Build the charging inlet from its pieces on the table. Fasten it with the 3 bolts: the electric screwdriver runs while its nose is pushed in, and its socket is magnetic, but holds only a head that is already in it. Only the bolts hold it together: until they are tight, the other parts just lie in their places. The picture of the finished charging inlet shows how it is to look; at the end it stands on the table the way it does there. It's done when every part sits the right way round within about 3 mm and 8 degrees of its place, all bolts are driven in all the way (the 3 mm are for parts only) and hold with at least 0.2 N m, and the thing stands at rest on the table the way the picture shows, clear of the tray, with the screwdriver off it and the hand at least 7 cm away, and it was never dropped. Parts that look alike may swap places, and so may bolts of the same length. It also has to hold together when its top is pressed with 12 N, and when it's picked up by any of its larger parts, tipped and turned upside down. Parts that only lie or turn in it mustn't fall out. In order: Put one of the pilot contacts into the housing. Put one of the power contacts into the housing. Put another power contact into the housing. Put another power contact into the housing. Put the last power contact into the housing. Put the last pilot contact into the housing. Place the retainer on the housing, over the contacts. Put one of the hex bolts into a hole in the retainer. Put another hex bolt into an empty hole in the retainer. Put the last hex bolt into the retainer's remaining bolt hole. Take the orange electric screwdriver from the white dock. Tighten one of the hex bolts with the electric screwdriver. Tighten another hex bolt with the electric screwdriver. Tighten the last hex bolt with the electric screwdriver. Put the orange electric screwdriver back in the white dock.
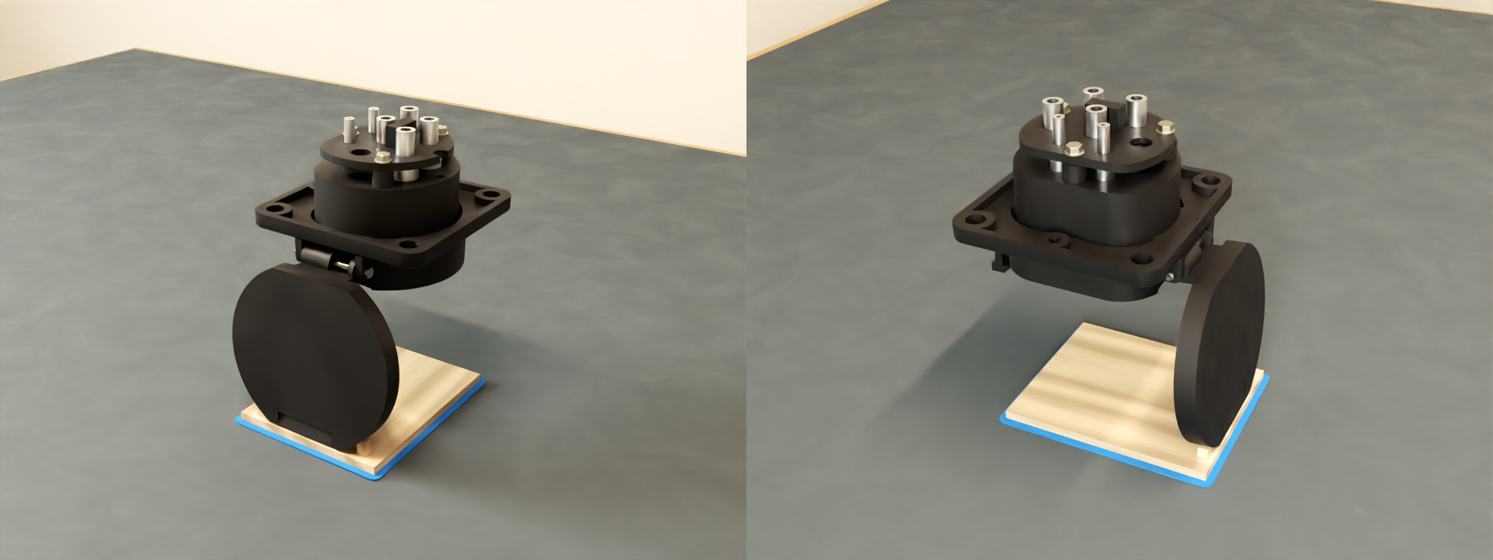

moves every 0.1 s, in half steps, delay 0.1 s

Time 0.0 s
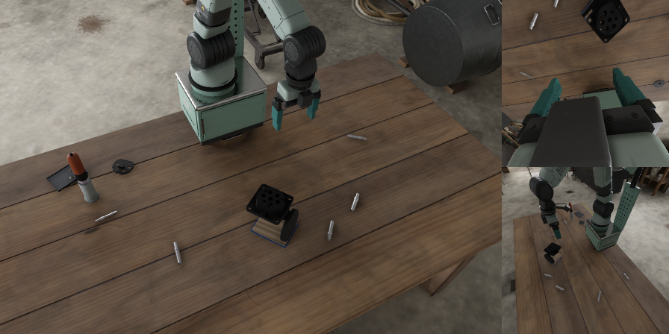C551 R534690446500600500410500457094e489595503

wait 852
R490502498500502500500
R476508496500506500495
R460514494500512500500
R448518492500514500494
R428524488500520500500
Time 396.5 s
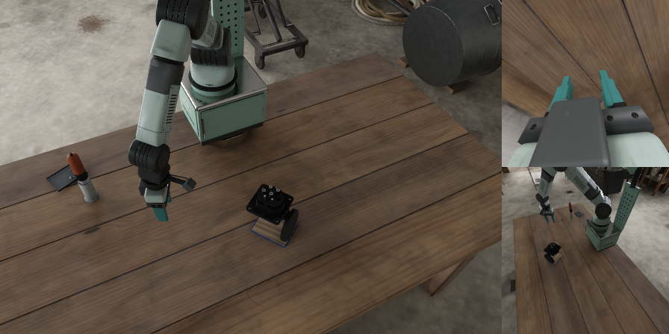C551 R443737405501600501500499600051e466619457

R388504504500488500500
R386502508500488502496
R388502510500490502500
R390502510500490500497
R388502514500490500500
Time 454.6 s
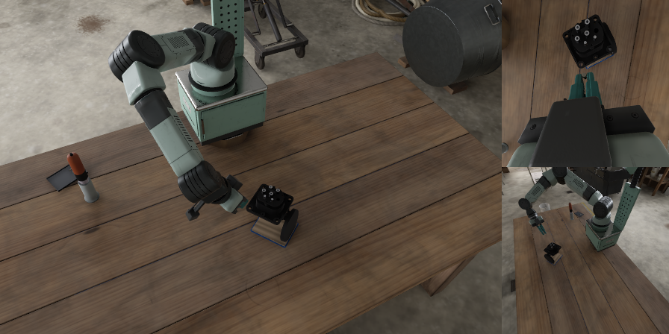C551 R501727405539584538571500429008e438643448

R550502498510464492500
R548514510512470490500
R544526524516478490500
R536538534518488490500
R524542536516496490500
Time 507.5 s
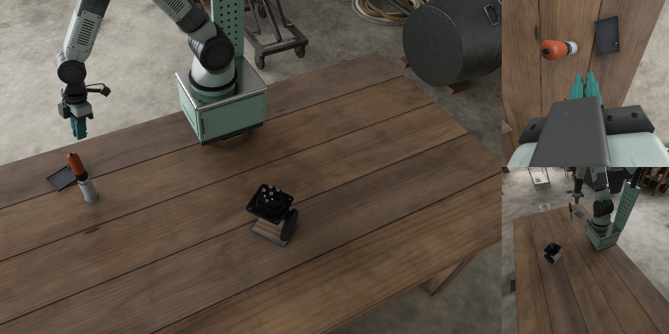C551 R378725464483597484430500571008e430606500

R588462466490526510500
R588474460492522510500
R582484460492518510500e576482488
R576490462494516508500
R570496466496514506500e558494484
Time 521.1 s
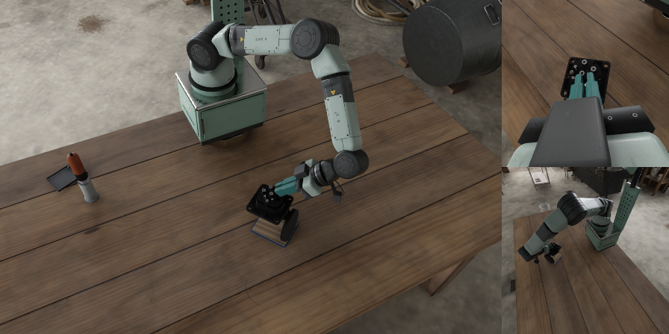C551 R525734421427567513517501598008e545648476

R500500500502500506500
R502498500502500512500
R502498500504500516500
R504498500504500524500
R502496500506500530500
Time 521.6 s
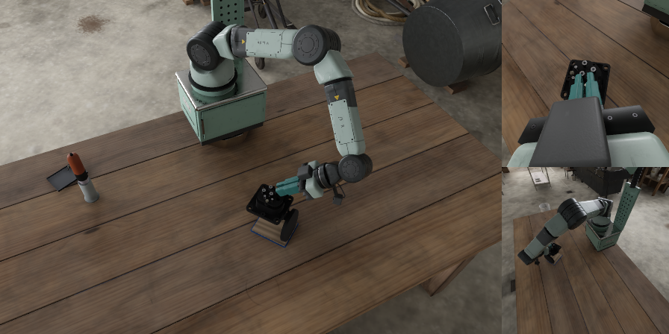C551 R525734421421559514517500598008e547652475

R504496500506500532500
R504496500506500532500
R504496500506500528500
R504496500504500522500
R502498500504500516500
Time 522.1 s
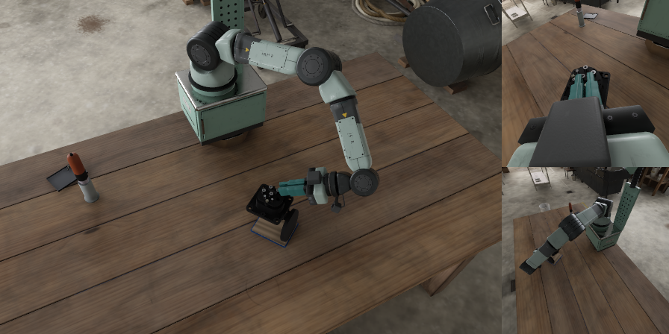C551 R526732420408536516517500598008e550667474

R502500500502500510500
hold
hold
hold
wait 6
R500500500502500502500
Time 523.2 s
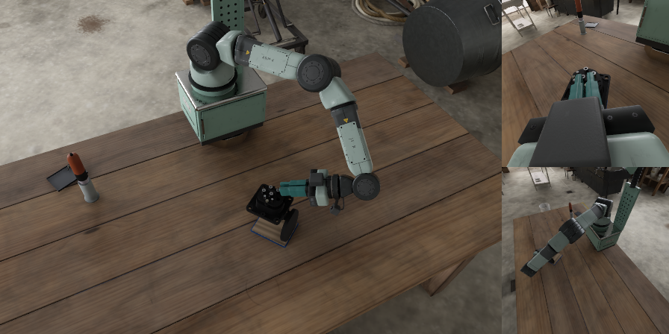C551 R527732420406530517517500598008e551672473

R500500500502500508500
R502500500502500512500
R502502500502500514500
R500504498502500512500
R498506500502500508500
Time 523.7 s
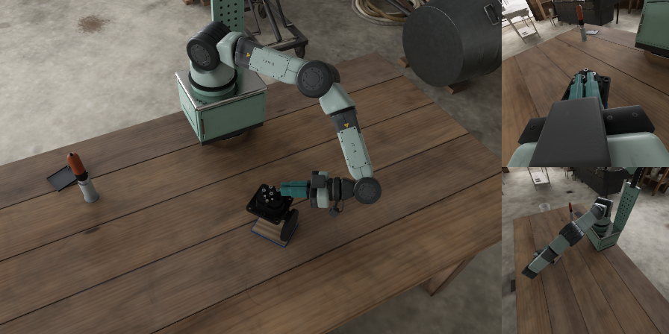C551 R527732420404522517517499598008e551676472

hold
R500504500
R500506500
R500510500
R502510500
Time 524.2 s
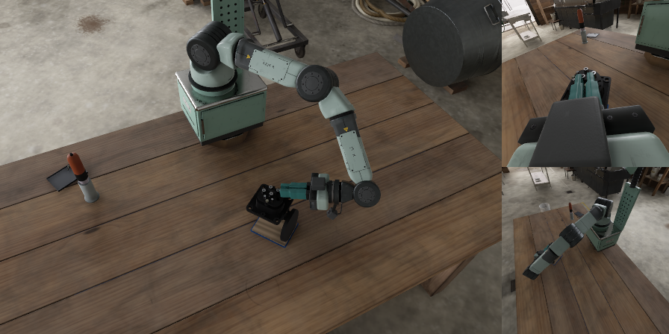C551 R527734420403519517517499598008e551679472

hold
R500502500
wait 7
R500500500500500500514
R500500500500500500503
hold
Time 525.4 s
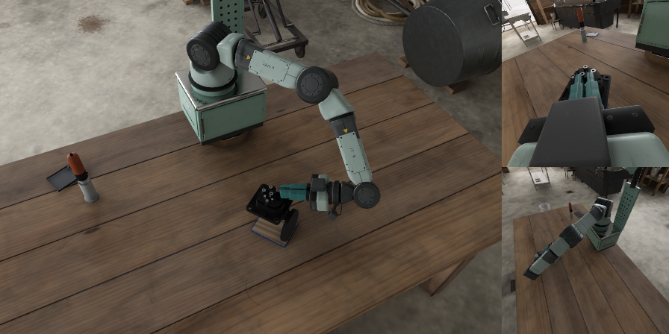C551 R527735420403519517517499598008e551680472

hold
hold
hold
hold
hold
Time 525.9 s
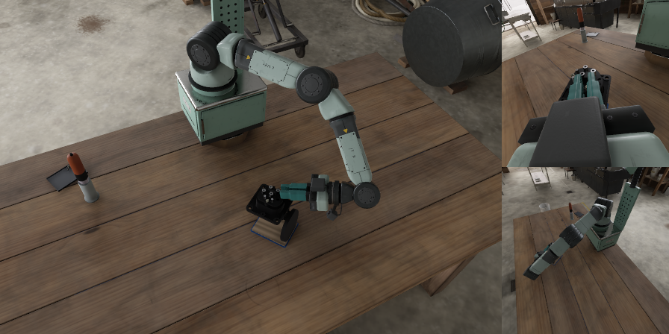C551 R527735420403519517517499598011e551680472

hold
hold
hold
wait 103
R502496500
R502488498
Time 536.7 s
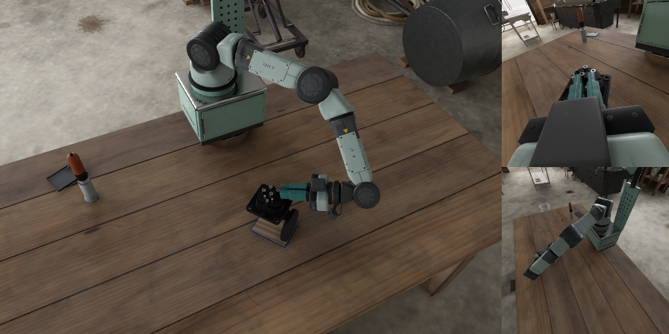C551 R527735420403519517517499598011e551680472

R506474498500500498500
R514458498498500492500
R510452502496502484500
R486468508496508476500
R458490514494514472504
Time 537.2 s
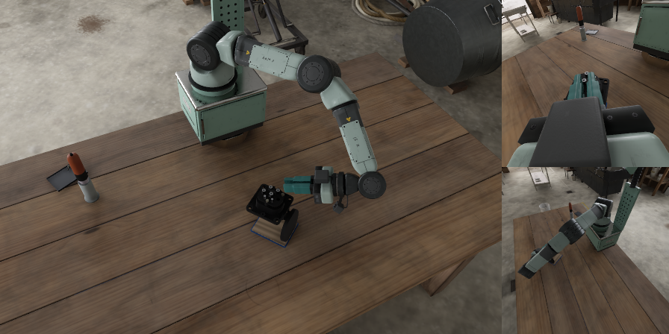C551 R529726420405527518518500598011e551673473

R436510520492520470500e472414494
R426520524492522470500
R418524526490522470500
R418526526488522470500
R422524524488522470500
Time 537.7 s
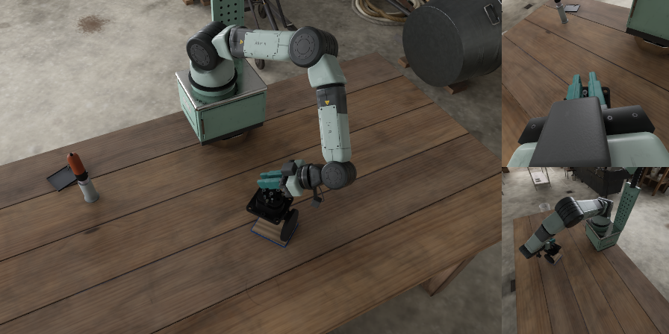C551 R511730426420552530535500594015e544651472

R422522524488524470500
R424522524486522474503
R422524524484522474500
R422524524484524474500
R422522524484524474497
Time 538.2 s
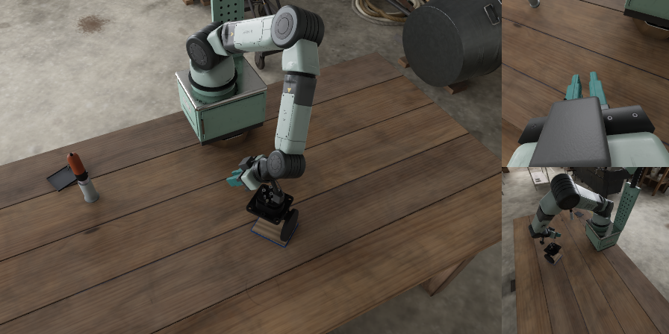C551 R490737433444574536554500584018e532636469

R422522524482524476500
R420520524480524478500
R418518524480524478500
R414518526480524480500
R414516528480524480500
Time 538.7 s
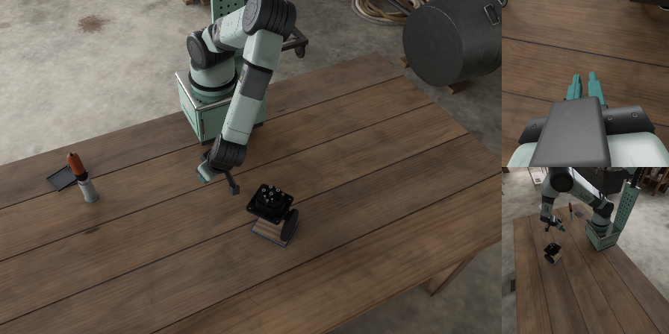C551 R469742439469589532571500570015e514625464

R416514528478526482500
R416510530478528484504
R414508532478526484500
R414508534478526486500
R412508536478528488500
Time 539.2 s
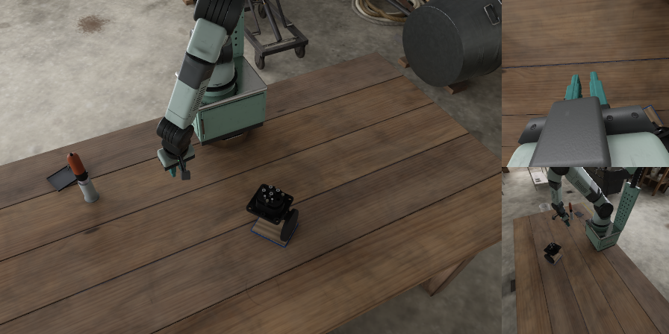C551 R449745446488597521584499554019e486617460

R412508538476528490500
R414506538476528490500
R416504536476528492500
R422502530476528492500
R424502528476528494500e374496588
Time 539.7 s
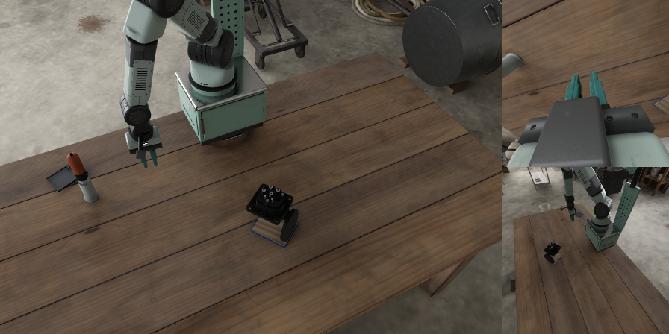C551 R425747456501600499596500529019e452612470

R424500526476528494500
R426500526476528496500
R428500526476528498500
R432500526474528498500
R436498526474528500504
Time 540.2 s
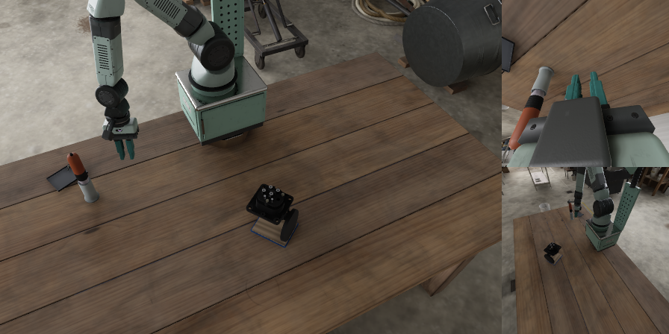C551 R406747463501597477600500505019e423613494

R434498528474528502500
R434498528474528502500
R434500526474528504497
R436498522474528506500
R436498522474528506500
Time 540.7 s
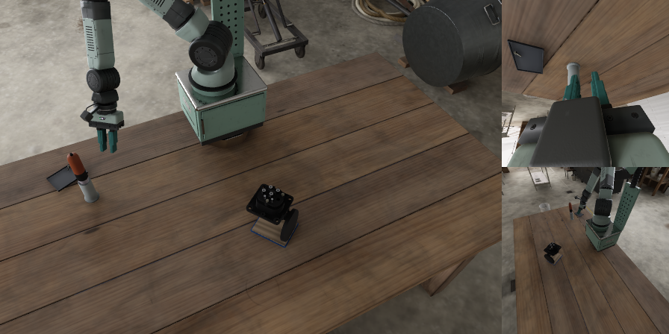C551 R389747469491590456598500480023e406622531

R438498522476528506500
R440498522476528508500
R440496522476528510500
R438498524476528512500e512612618
R436500526476528514505
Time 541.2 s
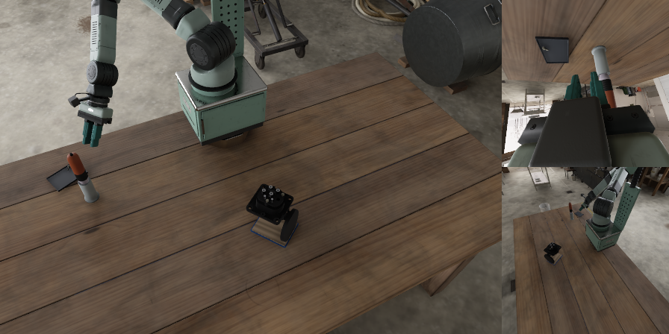C551 R373746475472577443590499456020e403643564

R436510522478528514500
R436524516478528514503
R440550508482524514500e508646540
R450570500486518512500
R468574490494510506500
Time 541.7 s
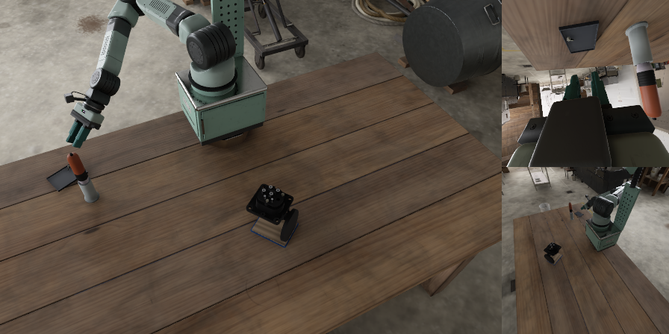C551 R358751479452563439578499438023e407677585

R480568488498504502500
R490552488
R496534492
R498516496
hold
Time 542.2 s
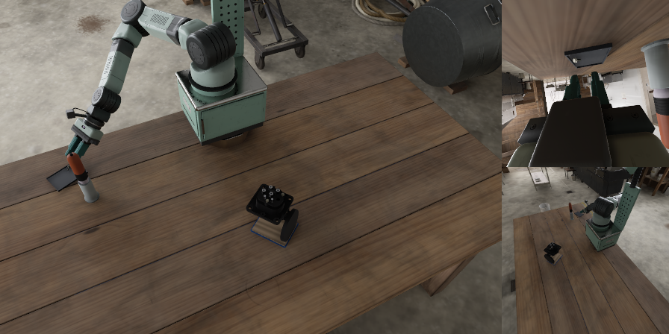C551 R353767477447559439575500434023e406697583

R500500500
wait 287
R496498498
R488494496502500498500
R476486492506498496500
R462476488510498492500
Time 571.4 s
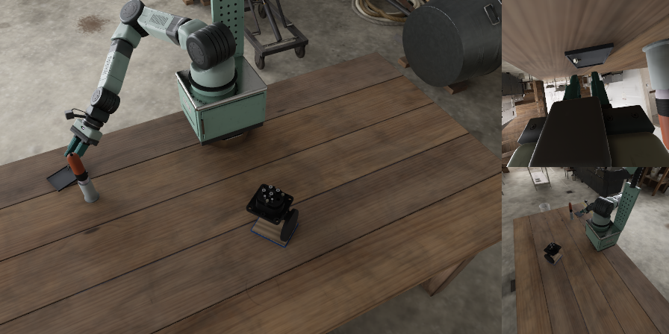C551 R351766476448560440575500434023e405696582

R450470482516496486500
R444466478522494480500
R456468478526494478500
R482476484528494478500
R506484492528496480500
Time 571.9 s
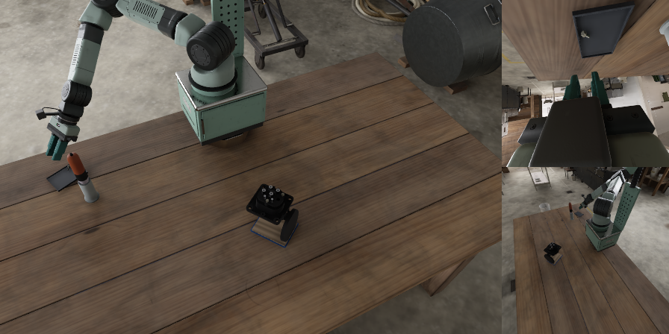C551 R340760472459575448578499438023e392662557

R520490498526500480500
R528498504524502480500
R524498502524504482500e546446308
R522498500526506480500
R520500502528510478500
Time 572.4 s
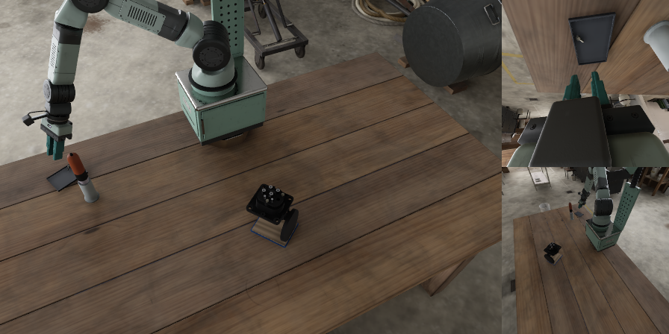C551 R343757471473589464579499438023e398634509

R520498500528510478500
R518500502528512478500
R516498502528512478500
R514498500524510480500
R512498500518508482500
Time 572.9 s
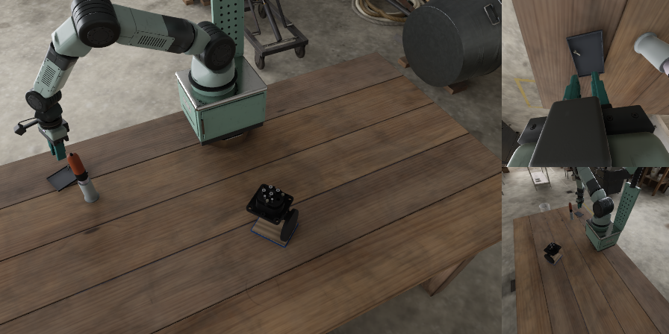C551 R348756470491599490572500431023e410638476

R508500500512506488500
R504500500508504492500
hold
hold
R500500500
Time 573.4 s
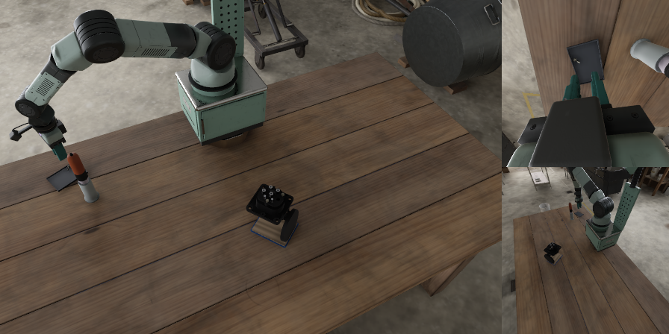C551 R350755470500600500569500427023e412643469

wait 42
R500500500500498500503
R500500502500496500500
R498502506500490500494
R496502508500482500500
R494500512500472500488
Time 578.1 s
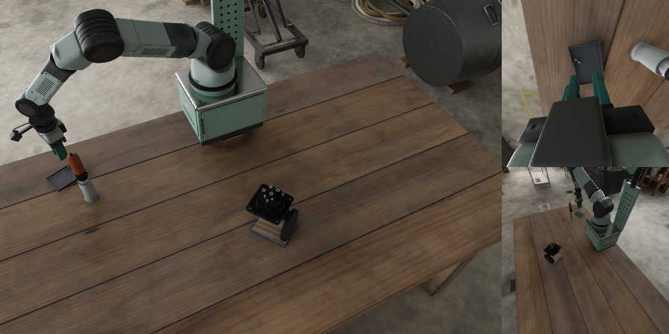C551 R350755471500600500572500431024e411643470

R494500514500466500500
R494500518500462500496
R494500516500462500500
R492498518500462500500
R492500516500460500500
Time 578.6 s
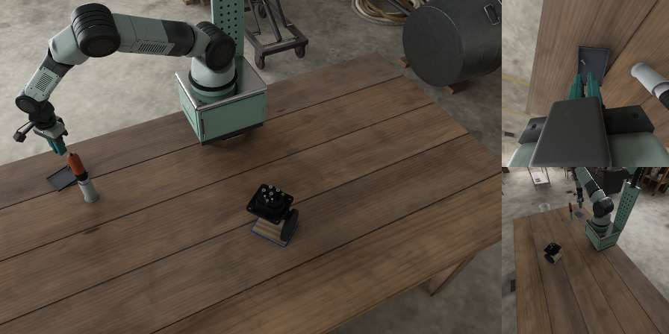C551 R348755475500600500589500454010e409642474

R492504518500460500490e484496530
R494514516500462500500
R494532514500468500500
R498554510500478500500
R500558506500488500500
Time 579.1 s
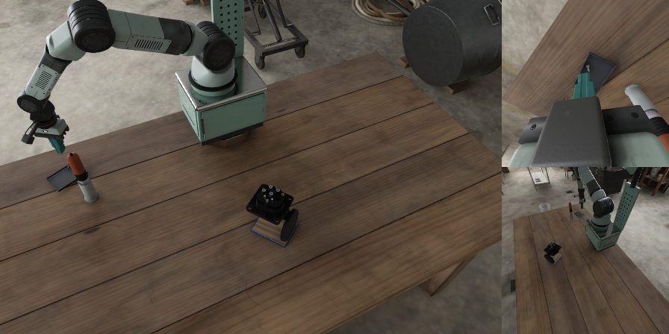C551 R347760479500600500599500489000e404642480

R500544502
R500524500
hold
R500502500
hold
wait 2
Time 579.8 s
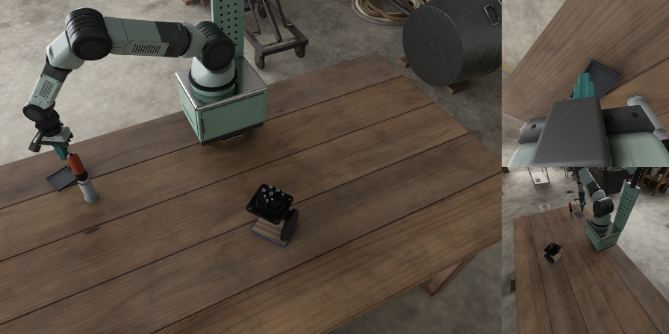C551 R347768479500600500600500492000e401648480

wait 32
R500504498
R498510496
R498520492
R500530488
R500530488
R500524492
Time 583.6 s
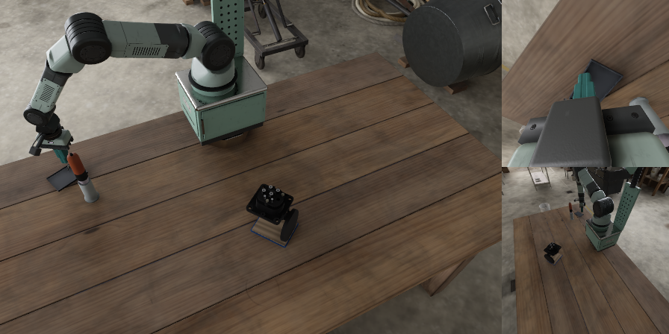C551 R346772478500600500600500492000e400652479

R498512496
R500506498
hold
hold
hold
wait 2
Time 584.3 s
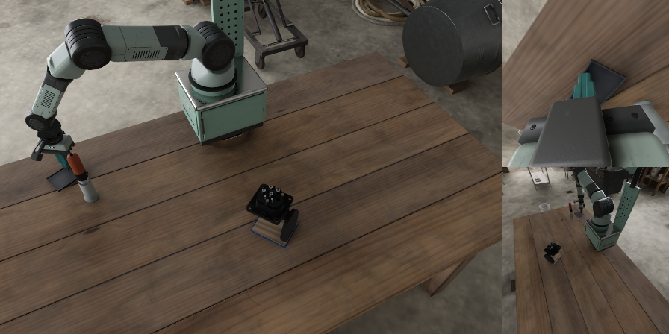C551 R346775477500600500600500492000e399654478

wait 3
R500502500
R500504500
R498506500
R498506500
R500500500
hold
